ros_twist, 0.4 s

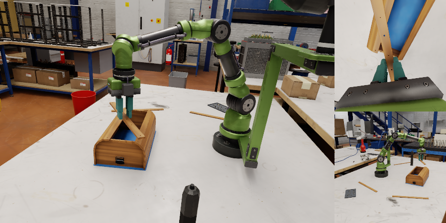R 406 238 200, -1 1 -100, -79 -62 0, 20. Camera 163 890 493, 14 -92 -37, -98 -18 7

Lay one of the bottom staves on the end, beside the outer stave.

twist: {linear: {x: 0.082, y: -0.200, z: -0.019}, angular: {x: -0.01, y: 0.00, z: -0.82}}
gripper: {position: 0.000}
